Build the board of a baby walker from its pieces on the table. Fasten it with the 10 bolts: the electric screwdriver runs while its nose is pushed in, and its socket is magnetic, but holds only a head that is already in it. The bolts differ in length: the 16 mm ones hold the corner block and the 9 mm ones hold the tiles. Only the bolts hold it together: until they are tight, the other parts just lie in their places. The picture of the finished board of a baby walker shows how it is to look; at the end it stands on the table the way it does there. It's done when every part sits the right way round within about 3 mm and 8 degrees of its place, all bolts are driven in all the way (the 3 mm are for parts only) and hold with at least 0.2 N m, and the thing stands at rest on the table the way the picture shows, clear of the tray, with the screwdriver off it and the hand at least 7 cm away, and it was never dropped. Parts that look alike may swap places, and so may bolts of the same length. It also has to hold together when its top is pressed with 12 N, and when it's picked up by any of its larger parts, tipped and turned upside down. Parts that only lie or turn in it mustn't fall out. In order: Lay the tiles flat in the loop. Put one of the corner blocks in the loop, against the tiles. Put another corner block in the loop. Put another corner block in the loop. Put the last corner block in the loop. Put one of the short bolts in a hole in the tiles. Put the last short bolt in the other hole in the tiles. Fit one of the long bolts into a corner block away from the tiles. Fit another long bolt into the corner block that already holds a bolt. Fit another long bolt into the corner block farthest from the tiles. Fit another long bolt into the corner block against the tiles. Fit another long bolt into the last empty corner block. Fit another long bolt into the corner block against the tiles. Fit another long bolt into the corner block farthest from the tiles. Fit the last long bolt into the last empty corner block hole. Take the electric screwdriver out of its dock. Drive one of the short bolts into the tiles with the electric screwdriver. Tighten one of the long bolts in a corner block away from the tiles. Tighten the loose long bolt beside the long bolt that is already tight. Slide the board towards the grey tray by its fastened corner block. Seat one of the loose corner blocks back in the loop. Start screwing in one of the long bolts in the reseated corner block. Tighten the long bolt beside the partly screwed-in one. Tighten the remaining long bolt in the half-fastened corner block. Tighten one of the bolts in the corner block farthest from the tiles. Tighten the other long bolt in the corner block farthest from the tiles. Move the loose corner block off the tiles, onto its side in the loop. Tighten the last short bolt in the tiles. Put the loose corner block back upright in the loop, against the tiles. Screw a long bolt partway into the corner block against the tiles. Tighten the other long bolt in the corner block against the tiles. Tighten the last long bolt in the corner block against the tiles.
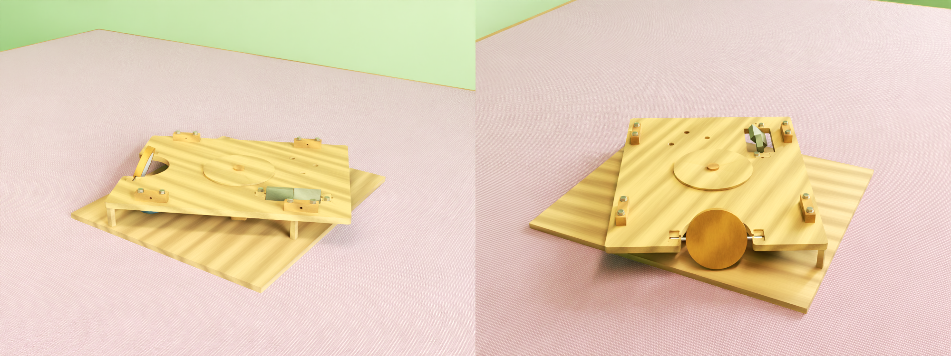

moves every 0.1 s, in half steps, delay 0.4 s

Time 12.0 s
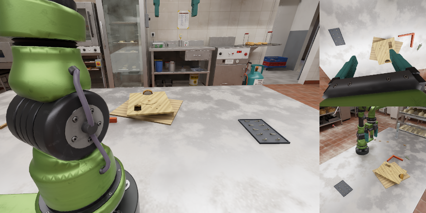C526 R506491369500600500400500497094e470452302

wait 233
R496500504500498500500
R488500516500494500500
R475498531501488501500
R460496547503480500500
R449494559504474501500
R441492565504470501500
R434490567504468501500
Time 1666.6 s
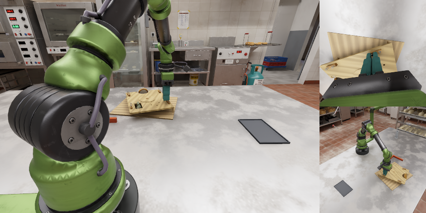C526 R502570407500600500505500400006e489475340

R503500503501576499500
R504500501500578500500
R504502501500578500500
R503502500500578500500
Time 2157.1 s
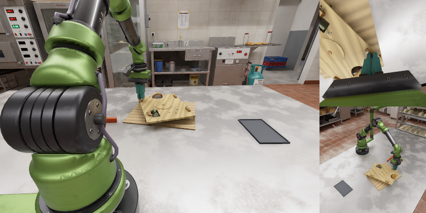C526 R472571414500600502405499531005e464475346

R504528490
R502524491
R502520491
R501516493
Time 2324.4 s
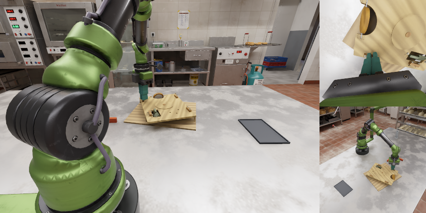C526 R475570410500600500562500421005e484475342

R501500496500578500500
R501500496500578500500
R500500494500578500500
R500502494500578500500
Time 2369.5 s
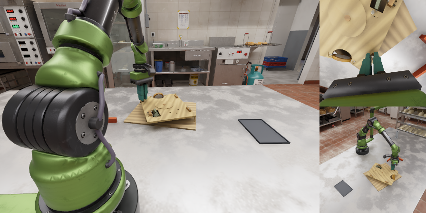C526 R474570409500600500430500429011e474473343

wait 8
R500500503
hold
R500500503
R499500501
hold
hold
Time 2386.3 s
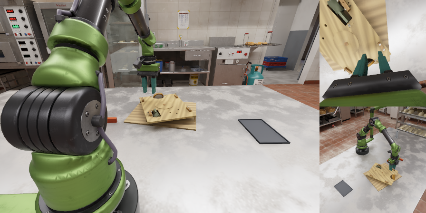C526 R484563414500600500402500521032e471473344

R574522513501472499500
R553520507501480499500
R533514506501488499500
R516506504500494500500
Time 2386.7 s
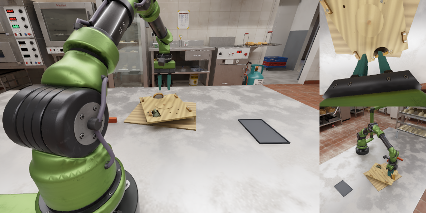C526 R502563421500600499400500493032e481482350

R506502500
hold
hold
hold
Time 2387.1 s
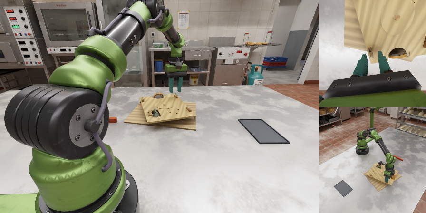C526 R514566423500600500403500477032e488490352

hold
hold
hold
hold
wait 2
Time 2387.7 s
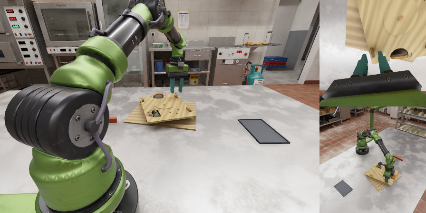C526 R515567423500600499403500477032e488490352

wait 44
R500496500
R501490499500498500479
R503486500500492500500
R503484500500482500500
R501486501500470500500
R499488501500458500500
R496494502500448500500
R499498501500442500500
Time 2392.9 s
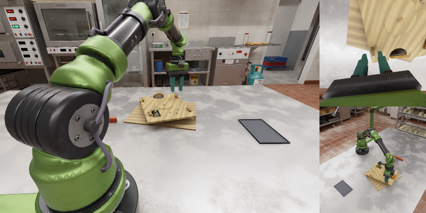C526 R515565423500600499404500473024e488490352

R499500501500440500500
R497500500500440500500
R496500502501440501500
R499500501500440500500
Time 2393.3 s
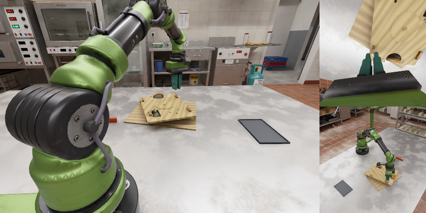C526 R515562423500600500418500443011e489489351

R497500503500440500500
R497500503500440500500
R497502503500442500500
R497504503500442500500
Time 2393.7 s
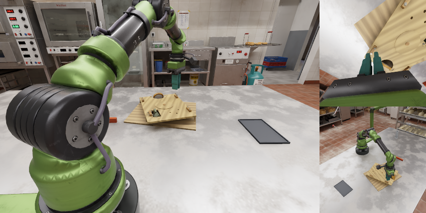C526 R514562423500600500451500413011e490489351

R499506501500440500500
R499510501500440500500
R499514501500446500500
R497516503500452500500
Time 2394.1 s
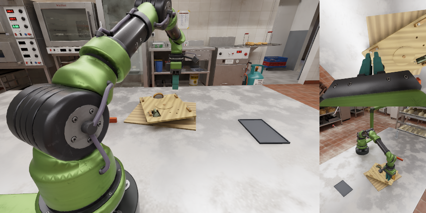C526 R514563424500600500492500400011e492490351

R499516501500462500500
R500512500500474500500
R501506499500488500500
R500502500
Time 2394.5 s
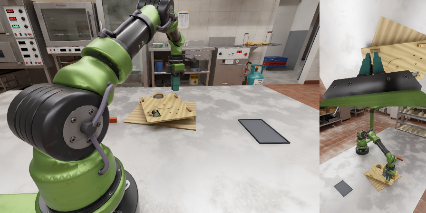C526 R513565424500600500533500406011e493491351

hold
hold
hold
hold
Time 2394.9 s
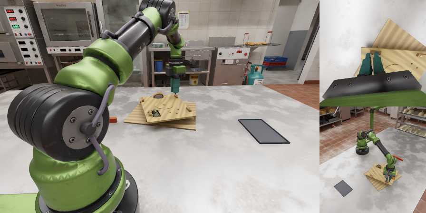C526 R513567424500600500548500412011e494492351

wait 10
R500502500
hold
R500502500
R501502499
R501502499501500499500
R500500500
hold
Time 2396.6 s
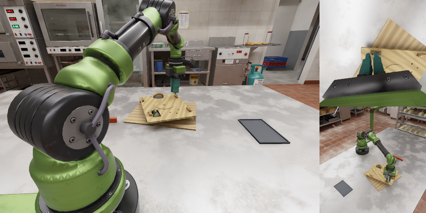C526 R513567424500600500548500412011e494492351

hold
hold
R500502500
R500504500
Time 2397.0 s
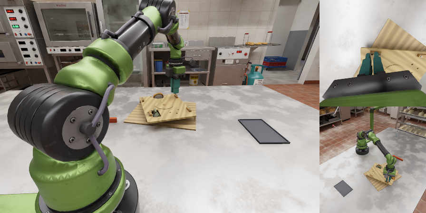C526 R513568424500600500548500412011e494492351

R500506500
R500506500
R500506500
R500508500
R499508501
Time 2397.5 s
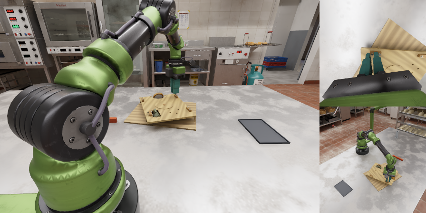C526 R513568424501600500548500412011e494492351

R499506501
hold
hold
hold
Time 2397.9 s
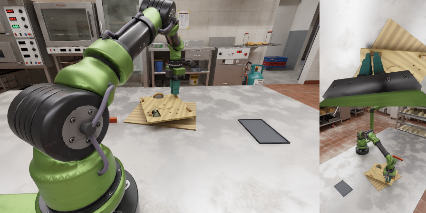C526 R513570424500600500548500412011e494492351

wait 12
R500500500500500500497
R500500500500500500508
hold
R500500500500500500497
hold
hold
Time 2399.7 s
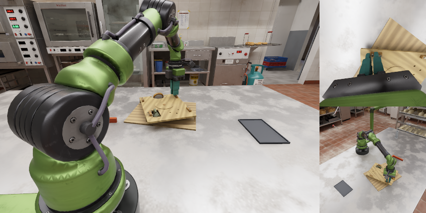C526 R513570424501600500548500412011e494493351

hold
hold
R500500500500502500508
R500500503500518500500
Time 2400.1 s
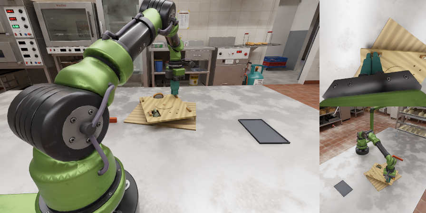C526 R513570424501600500548500412006e494493351

R500500503500536500500
R499500504500556500500
R499500504500572500500
R500500506500578500500
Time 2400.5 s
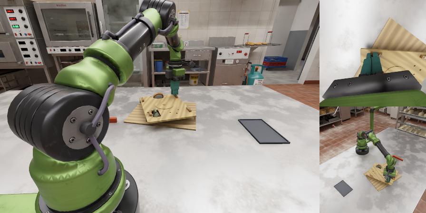C526 R513570424501600500546500411006e494493351

R502500504500580500500
R502500504501580499500
R502500504501580499500
R503500506501580499500
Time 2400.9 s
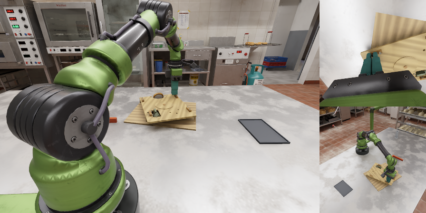C526 R513570425500600499504499400006e492494353

R503498506500580500500
R503498503500580500500
R503498503503580500500
R503498503501580499500
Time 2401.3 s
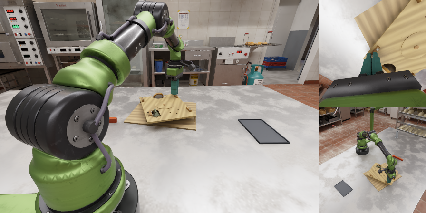C526 R513570426500600500447500415006e490494354

R504498504500580500500
R503500503500580500500
R504500501501580499500
R503500500501580499500
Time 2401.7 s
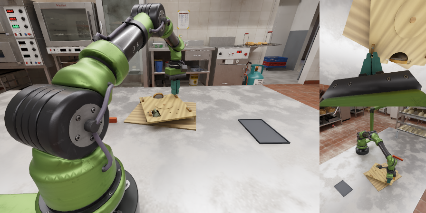C526 R514570426500600500409500459006e488495355

R503500500501580501500
R504500498501580501500
R503500497500580500500
R503500497500580500500
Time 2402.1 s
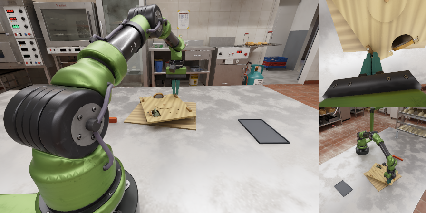C526 R515570427501600500401501517006e486496356

R504500496500580500500e499496499
R504500496500580500500
R504500496500580500500
R501500496500580500500
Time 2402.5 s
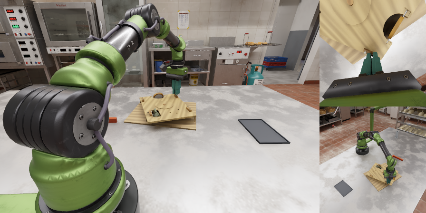C526 R515570426501600500427500569006e484496357

R501498496501576499500
R501498496501562499500
R501498496499544499514
R500498497500522500505
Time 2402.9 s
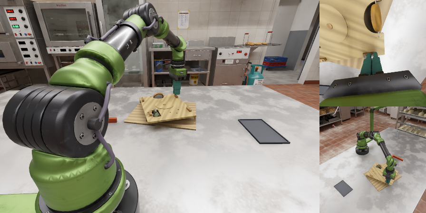C526 R516570425500600500478500598006e483495357

R500498500500506500500
hold
hold
R499500499500500500500
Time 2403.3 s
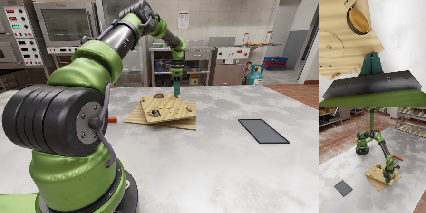C526 R516570425501600500519500598007e481494357

R500500500500496500500
R499500501500482500500
R500502503500464500500
R500502503500444500500
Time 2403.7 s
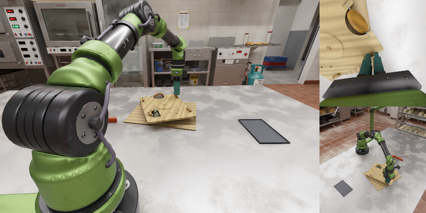C526 R516570425501600500519500598011e481494357

R500500506500428500500
R500500506499420499500
R499500504499420499500
R497500503500420500500
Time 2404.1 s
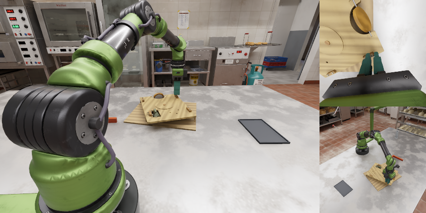C526 R516570425501600500501500600011e482494357

R497500503500420500500
R496500502499420501500
R496500502499420501500
R497500503500420500500
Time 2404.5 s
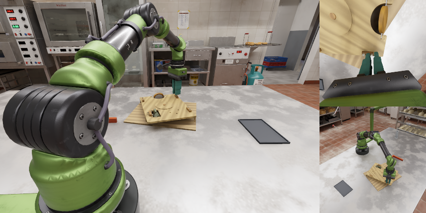C526 R516570426501600500446500584011e484495357

R497500503500420500500
R497500500500420500500
R496502499500420500500
R494500500500420500500
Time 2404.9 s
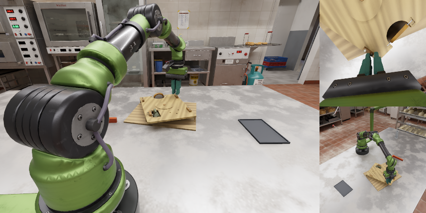C526 R515570426500600500408500540011e486495356

R496500499500420500500
R497500497500420500500
R497500497499420499500
R497500497500420500500
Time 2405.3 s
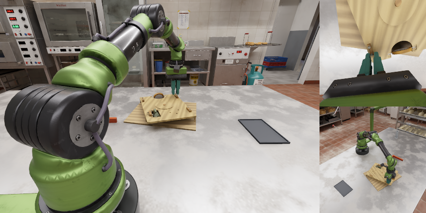C526 R514570427500600500402500482011e488495355

R497500497500420500500
R498498496500420500500
R498498496500422500500
R501498496500422500500
